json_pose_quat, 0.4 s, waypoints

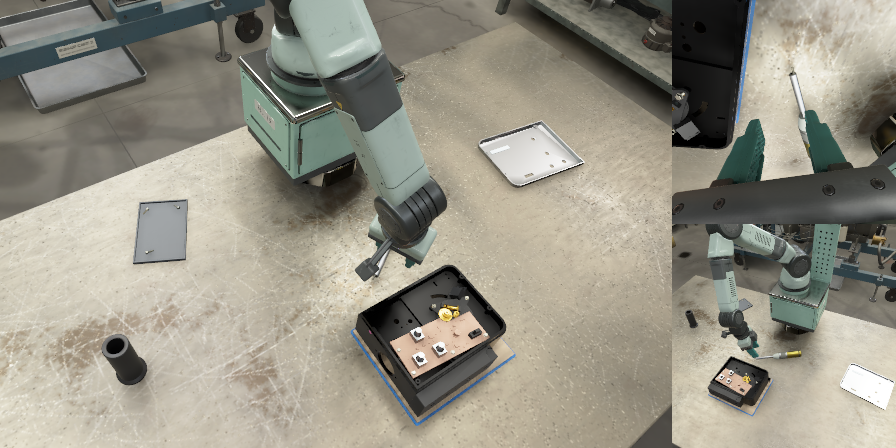R 355 -76 111, -18 27 -95, -90 -43 6, 44. Camera 662 -489 829, -46 40 -80, 57 82 8
{"arm": {"position": [0.355, -0.076, 0.111], "rotation": [0.063, -0.831, 0.532, 0.151], "gripper": 0.044}}

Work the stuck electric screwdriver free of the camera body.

{"arm": {"position": [0.338, -0.094, 0.052], "rotation": [0.106, -0.852, 0.479, 0.184]}}
